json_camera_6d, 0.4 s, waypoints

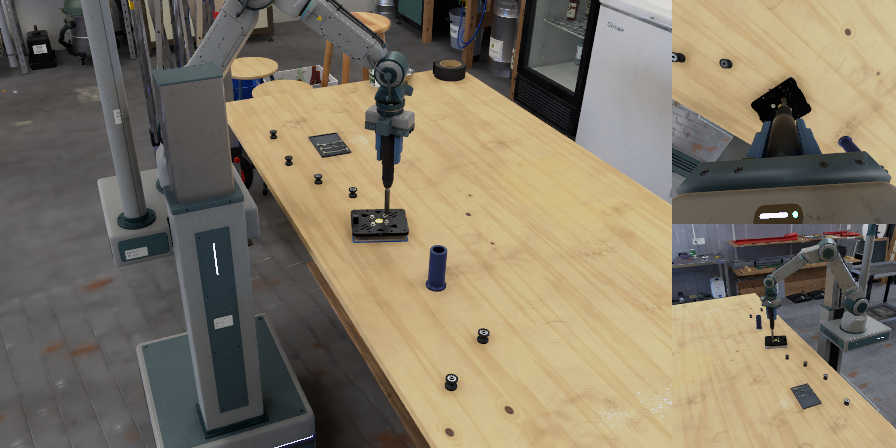R 129 -166 1749, 1 84 54, 90 23 -38, 34. Base. Camera 1006, -1 -84 -54
{"arm": {"position": [0.129, -0.166, 1.749], "rotation": [0.445, -0.486, 0.752, 0.895, 0.231, -0.380], "gripper": 0.034}, "base": [0.000, 0.000, 0.000]}

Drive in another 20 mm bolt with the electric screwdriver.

{"arm": {"position": [0.129, -0.161, 1.752], "rotation": [0.440, -0.480, 0.759, 0.898, 0.228, -0.377], "gripper": 0.025}, "base": [0.000, 0.000, 0.000]}
